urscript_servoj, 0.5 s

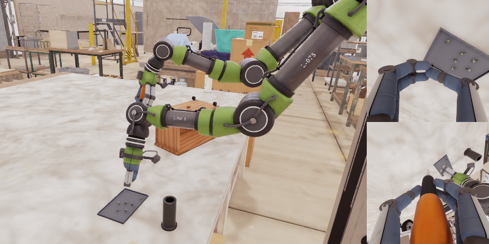R joints -20 38 71 -8 -78 -116, 705 56 255, 1 49 -87, -81 52 29, 19, tips 0 -19 145, 12 18 146, -12 17 146. L joints 0 25 62 -27 -87 -67, 652 246 58, 24 -18 -95, -27 93 -25, 0, tips 0 5 128, 12 -5 130, -12 -4 130. Torso joints 688. Base. Camera 248 913 565, 30 -89 -35, -94 -33 4
servoj([-0.3484, 0.6646, 1.2356, -0.1437, -1.3645, -2.0210]) # right
rq_move(216) # right
set_thumb([0.000, -0.019, 0.145]) # right
set_index([0.012, 0.018, 0.146]) # right
set_middle([-0.012, 0.017, 0.146]) # right
servoj([-0.0002, 0.4377, 1.0848, -0.4788, -1.5178, -1.1750]) # left
rq_move(255) # left
set_thumb([0.000, 0.005, 0.128]) # left
set_index([0.012, -0.005, 0.130]) # left
set_middle([-0.012, -0.004, 0.130]) # left
set_torso([0.688])
set_base([0.000, 0.000, 0.0000])

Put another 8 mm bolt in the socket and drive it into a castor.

servoj([-0.3477, 0.6672, 1.2317, -0.1435, -1.3646, -2.0212]) # right
rq_move(247) # right
set_thumb([0.000, 0.002, 0.136]) # right
set_index([0.012, 0.001, 0.139]) # right
set_middle([-0.012, 0.001, 0.140]) # right
servoj([0.1864, 0.2090, 1.3452, 0.1788, -1.2877, -0.9520]) # left
set_thumb([0.000, 0.004, 0.127]) # left
set_index([0.012, -0.004, 0.129]) # left
set_middle([-0.012, -0.004, 0.129]) # left
set_base([0.000, 0.000, 0.0001])
